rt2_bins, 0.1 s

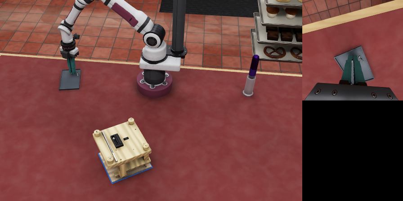R -47 -417 16, 6 -1 -100, 31 95 0, 5. Camera 1340 169 1224, -71 -10 -70, -13 99 -1

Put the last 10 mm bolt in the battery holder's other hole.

0 128 128 128 127 128 128 248
